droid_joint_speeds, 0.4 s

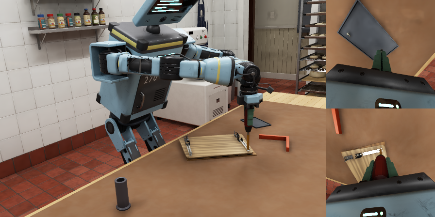R joints 112 -1 -98 45 94 -83 2, 624 -18 910, 1 1 -100, 69 -72 0, 30. L joints 77 66 -71 104 72 -79 130, 445 383 799, 0 0 -100, -100 -4 0, 2. Torso joints 431. Base. Camera 1174 -1157 1352, -64 71 -29, 75 65 -6

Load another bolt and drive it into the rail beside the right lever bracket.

[-0.02, 0.00, 0.00, -0.01, -0.01, 0.01, 0.00, 1.00, 0.07, -0.30, 0.04, 0.10, 0.04, -0.15, 0.19, 1.00, 0.001, 0.000, 0.000, 0.000]
